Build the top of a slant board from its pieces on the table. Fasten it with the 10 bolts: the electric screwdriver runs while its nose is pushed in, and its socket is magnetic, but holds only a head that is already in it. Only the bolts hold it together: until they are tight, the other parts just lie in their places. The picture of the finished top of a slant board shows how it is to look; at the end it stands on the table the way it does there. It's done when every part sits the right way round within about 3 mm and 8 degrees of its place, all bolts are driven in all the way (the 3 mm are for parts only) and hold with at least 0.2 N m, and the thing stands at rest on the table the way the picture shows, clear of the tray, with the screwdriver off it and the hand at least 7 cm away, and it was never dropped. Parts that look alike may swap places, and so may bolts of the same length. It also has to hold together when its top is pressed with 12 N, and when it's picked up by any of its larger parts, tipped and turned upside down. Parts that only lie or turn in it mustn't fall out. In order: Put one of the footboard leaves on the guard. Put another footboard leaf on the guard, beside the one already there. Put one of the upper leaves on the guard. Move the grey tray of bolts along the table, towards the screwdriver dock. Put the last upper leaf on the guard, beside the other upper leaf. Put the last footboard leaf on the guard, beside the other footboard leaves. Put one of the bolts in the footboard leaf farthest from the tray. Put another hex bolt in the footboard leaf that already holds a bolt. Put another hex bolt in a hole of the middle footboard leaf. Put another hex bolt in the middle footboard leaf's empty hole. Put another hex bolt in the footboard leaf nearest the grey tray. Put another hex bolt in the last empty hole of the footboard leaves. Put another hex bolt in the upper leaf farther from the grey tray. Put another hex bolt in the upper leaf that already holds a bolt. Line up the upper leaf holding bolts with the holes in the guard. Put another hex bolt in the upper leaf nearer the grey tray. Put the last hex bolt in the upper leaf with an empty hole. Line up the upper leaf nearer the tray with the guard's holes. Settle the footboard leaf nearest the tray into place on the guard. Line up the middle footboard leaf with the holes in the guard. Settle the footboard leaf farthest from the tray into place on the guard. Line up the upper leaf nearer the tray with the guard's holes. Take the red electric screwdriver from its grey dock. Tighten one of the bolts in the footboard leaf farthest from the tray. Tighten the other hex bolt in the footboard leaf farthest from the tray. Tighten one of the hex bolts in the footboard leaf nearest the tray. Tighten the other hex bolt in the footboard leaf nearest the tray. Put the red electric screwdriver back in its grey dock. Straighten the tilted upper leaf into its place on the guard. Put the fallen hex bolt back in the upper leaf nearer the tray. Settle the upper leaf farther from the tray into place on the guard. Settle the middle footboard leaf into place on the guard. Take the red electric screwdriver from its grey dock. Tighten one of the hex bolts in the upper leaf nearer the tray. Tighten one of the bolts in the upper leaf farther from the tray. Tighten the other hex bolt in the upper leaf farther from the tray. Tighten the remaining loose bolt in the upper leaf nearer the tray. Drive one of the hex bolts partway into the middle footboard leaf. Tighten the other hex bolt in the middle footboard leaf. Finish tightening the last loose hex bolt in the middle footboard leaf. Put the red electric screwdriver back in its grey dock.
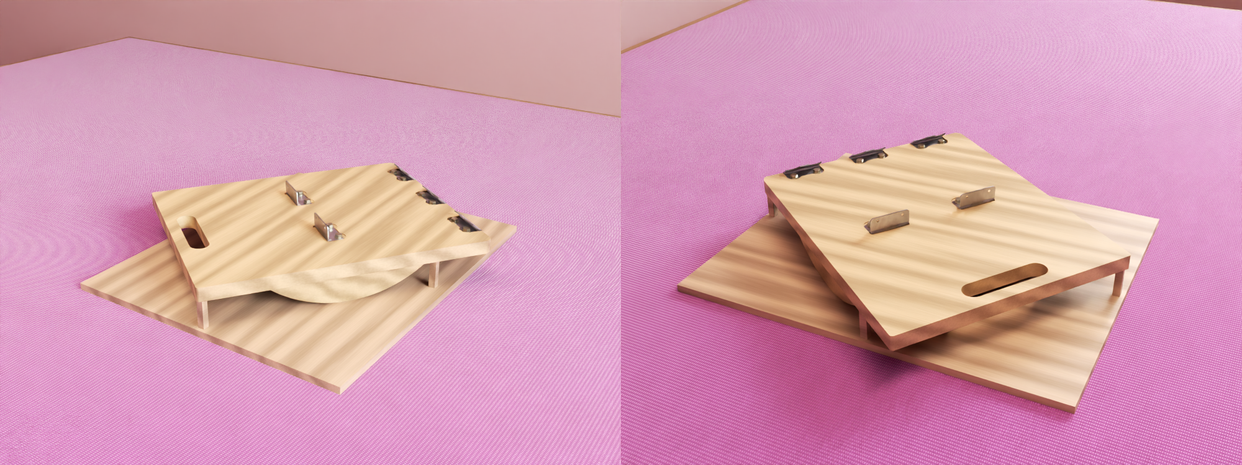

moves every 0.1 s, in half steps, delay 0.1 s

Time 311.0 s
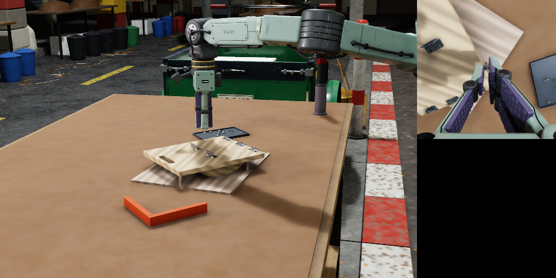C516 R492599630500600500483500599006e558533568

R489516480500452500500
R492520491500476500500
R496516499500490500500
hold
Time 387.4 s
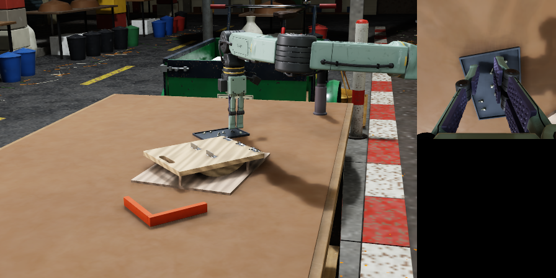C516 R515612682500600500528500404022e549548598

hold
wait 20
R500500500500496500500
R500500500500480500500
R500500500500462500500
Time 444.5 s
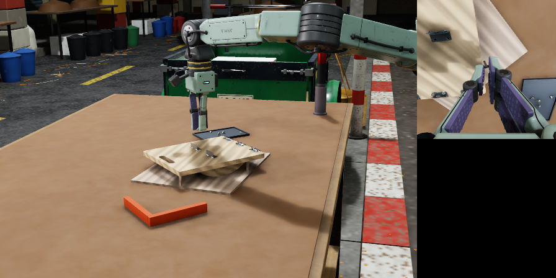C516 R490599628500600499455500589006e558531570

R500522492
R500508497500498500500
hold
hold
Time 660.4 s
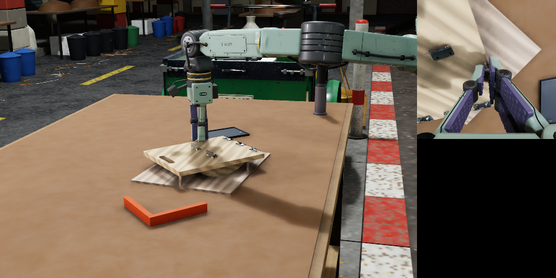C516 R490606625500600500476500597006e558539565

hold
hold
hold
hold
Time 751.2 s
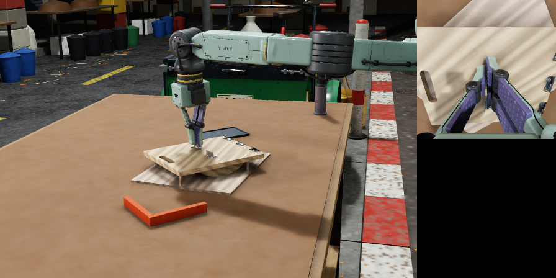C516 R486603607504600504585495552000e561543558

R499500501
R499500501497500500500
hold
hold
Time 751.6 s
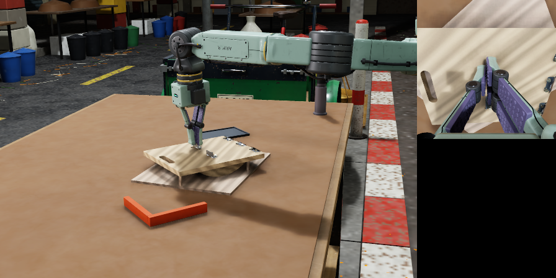C516 R486603607504600503585495552000e561543558

hold
hold
hold
hold
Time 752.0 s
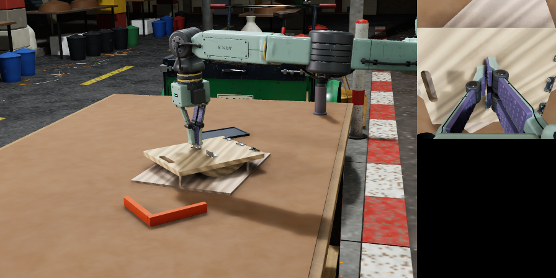C516 R486603607504600503585495552000e561543558

hold
hold
R500504500
R500508500
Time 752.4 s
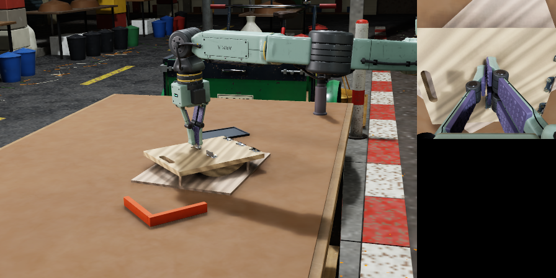C516 R486603607504600503585495552000e561543558

R500508500
R500504500
hold
hold
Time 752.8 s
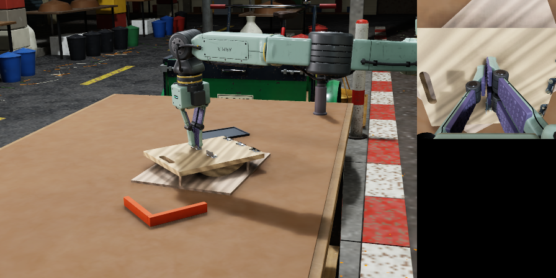C516 R486604607504600503585495552000e561543558

hold
hold
hold
hold
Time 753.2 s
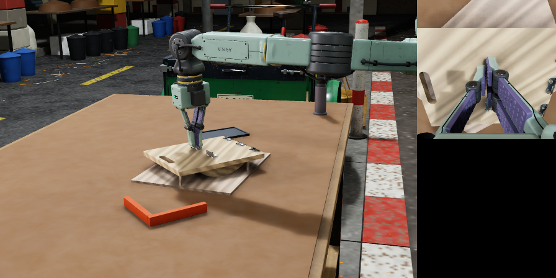C516 R486604607504600503585495552000e561543558

hold
R500502500499500499500
R500502500496500499500
hold
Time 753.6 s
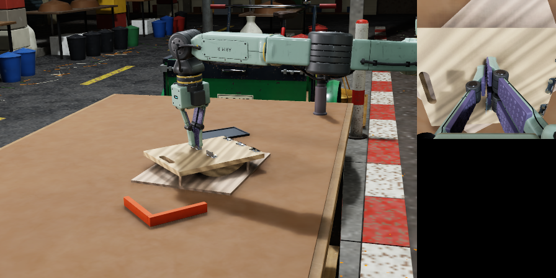C516 R486604607504600502585495552000e561543559

hold
hold
hold
hold
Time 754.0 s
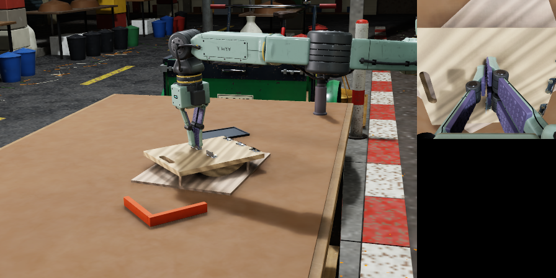C516 R486604607504600501585496552000e561543559

hold
hold
hold
hold
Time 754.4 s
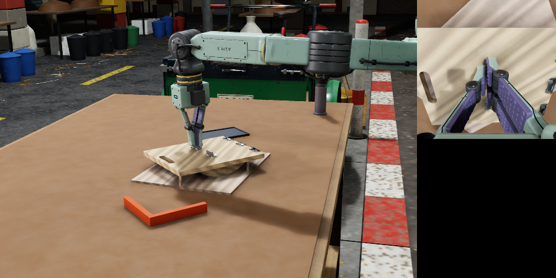C516 R486604607504600501585495552000e561543559

hold
hold
R501500499
R501498499
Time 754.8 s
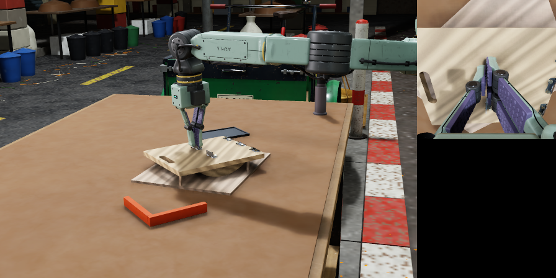C516 R486604607504600501585495552000e561543559

R501496499
R500494500
hold
hold
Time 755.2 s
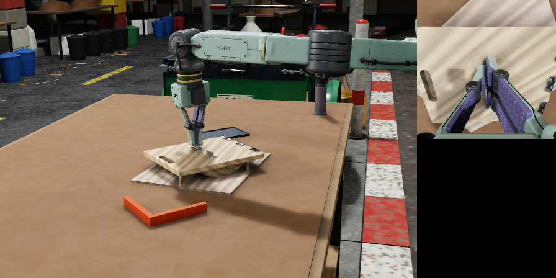C516 R486603607505600501585496552000e561542559

hold
hold
hold
hold
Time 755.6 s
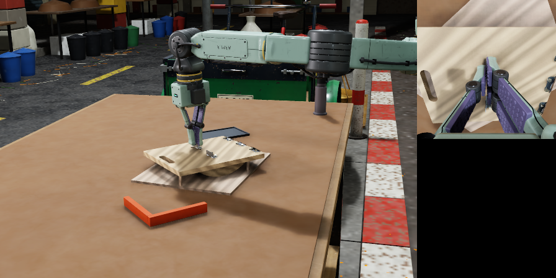C516 R486603607505600501585496552000e561542559

hold
hold
hold
R500498500
R500496500
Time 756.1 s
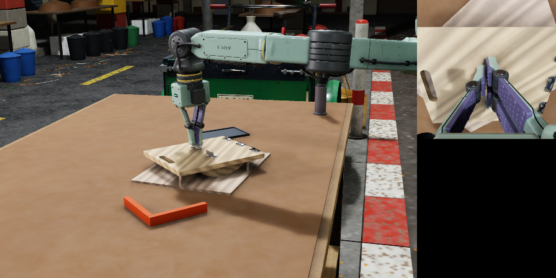C516 R486603607505600501585496552000e561542559

hold
hold
hold
hold
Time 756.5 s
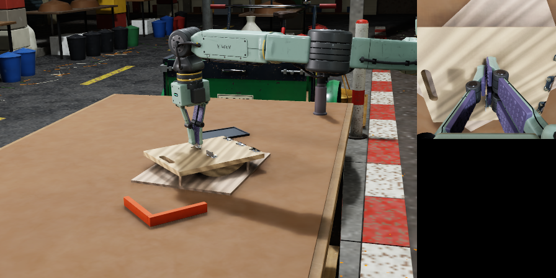C516 R486602607505600501585496552000e561542559

hold
hold
hold
hold
hold
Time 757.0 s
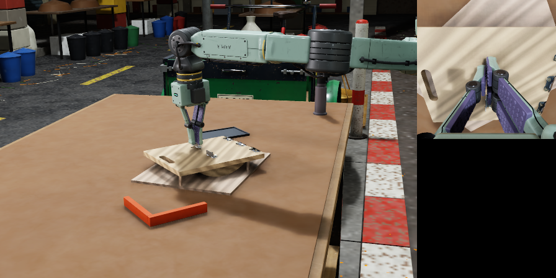C516 R486602607505600501585496552000e561542559

R500500500500500503500
R500500500501500504500
hold
hold
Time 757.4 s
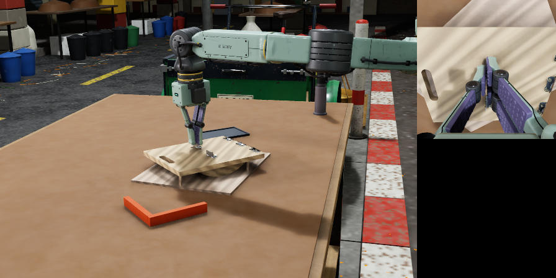C516 R486602607503600501586497552000e561542558

hold
hold
hold
hold
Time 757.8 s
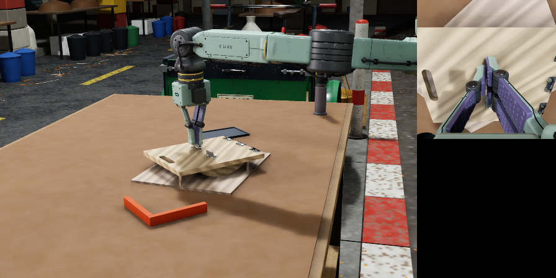C516 R486602607503600502586497552000e561542558

hold
R500502500
R501508501
R501512501
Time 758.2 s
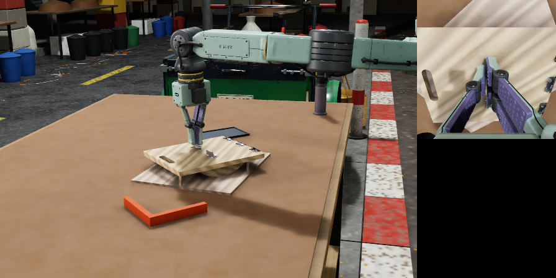C516 R486602607503600502586497552000e561542558

hold
hold
hold
hold
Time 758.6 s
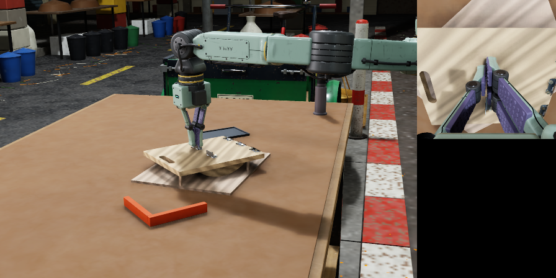C516 R486604607503600502586497552000e561543558

hold
hold
hold
hold
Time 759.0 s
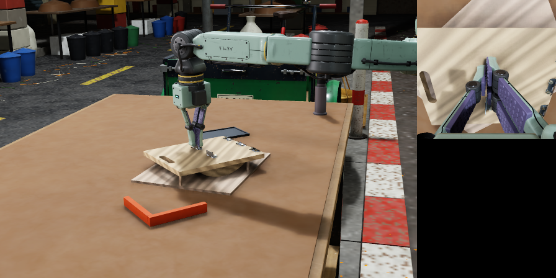C516 R486604607503600502586497552000e561543558

R500502500497500500500
R500502500493500501500
R499504499493500501500
hold
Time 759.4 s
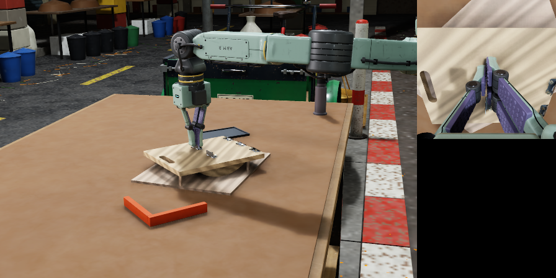C516 R486604607502600500585498552000e561542559

hold
R500502500
hold
hold
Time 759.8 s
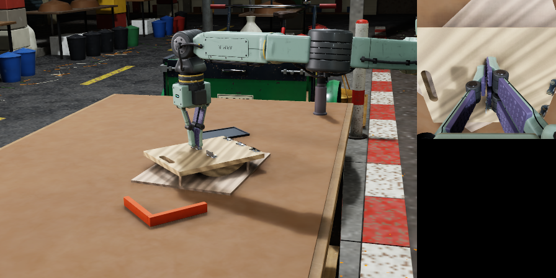C516 R486604607502600498585499552000e561542559

hold
hold
hold
hold
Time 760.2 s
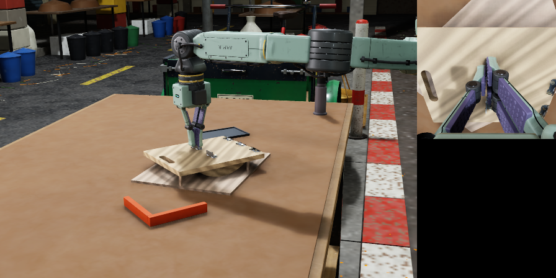C516 R486604607502600498585499552000e561542559

R500500500
R500498500
R500496500
R499494499
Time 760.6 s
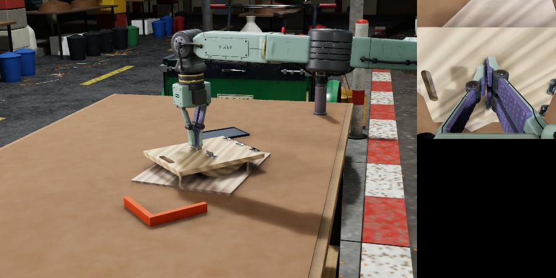C516 R486604607502600498585499552000e561542559

R500494500
hold
hold
hold
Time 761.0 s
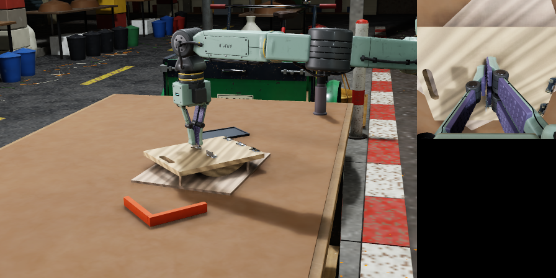C516 R486603607502600498586499552000e561541559

hold
hold
hold
hold
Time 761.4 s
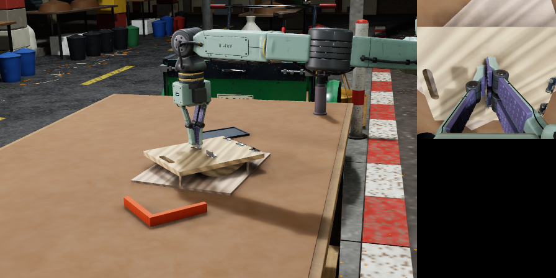C516 R486603607502600498586499552000e561541559

hold
hold
R500498500
hold
hold
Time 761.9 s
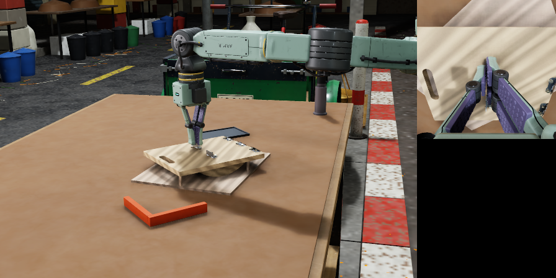C516 R486603607502600498586499552000e561541559

hold
hold
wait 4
R500500500503500500500
R499500499509500497500
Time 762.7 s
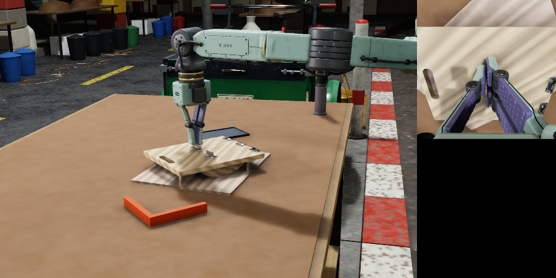C516 R486602607502600498586499552000e561541559

R499500499510500499500
hold
hold
hold
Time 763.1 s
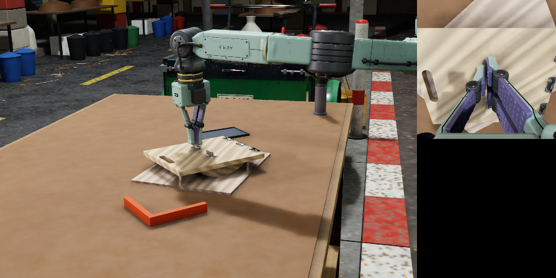C516 R486602607502600503586496552000e561542558

hold
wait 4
R500500500499500496500
R500500500499500493500
hold
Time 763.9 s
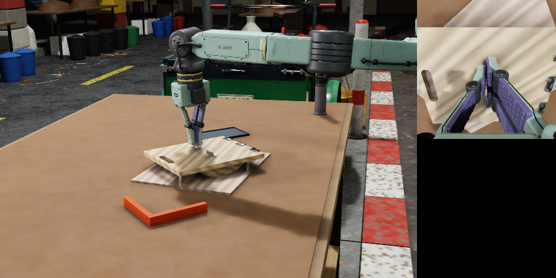C516 R486602607504600503585495552000e561542558

hold
hold
hold
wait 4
R500502500
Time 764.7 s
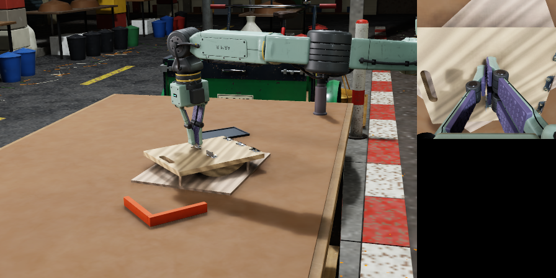C516 R486602607506600503585494552000e560543559

R501508501
R501512501
hold
hold
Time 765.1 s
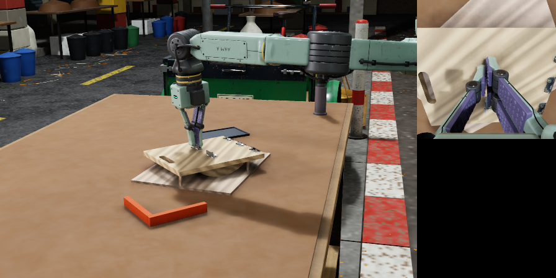C516 R486604607506600503585494552000e560543559

hold
hold
hold
hold
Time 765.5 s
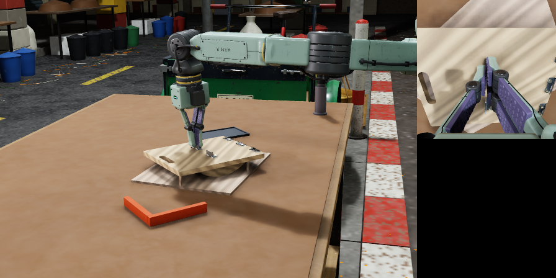C516 R486604607506600503585494552000e560543559

hold
hold
R500502500497500500500
R500502500493500501500
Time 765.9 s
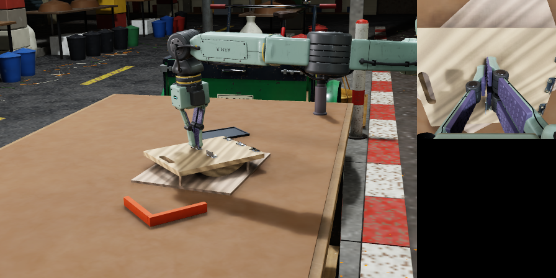C516 R486604607506600503585494552000e560543559

R500502497491500503500
hold
R500502497
hold
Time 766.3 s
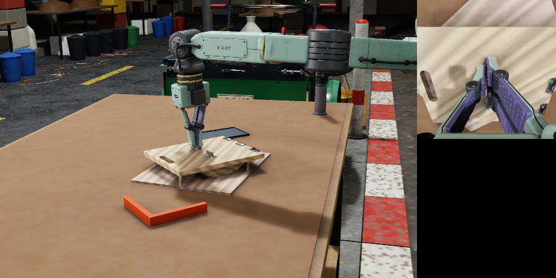C516 R486604607504600499585497552000e560542560

hold
hold
hold
hold
